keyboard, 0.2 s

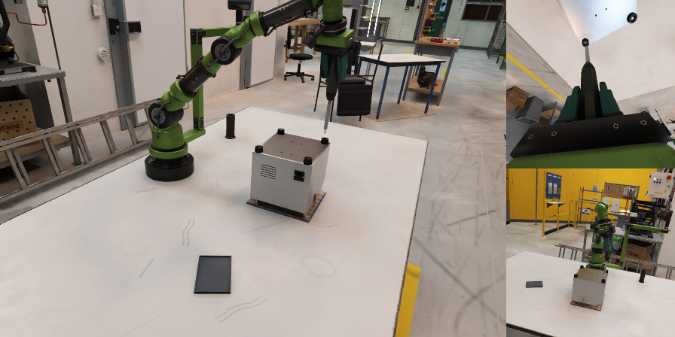R 241 175 975, 25 93 27, -74 0 67, 33. Camera 563, 2 45 90, 100 -5 0

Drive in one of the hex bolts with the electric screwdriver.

> d4 f3 w1 i1 x33
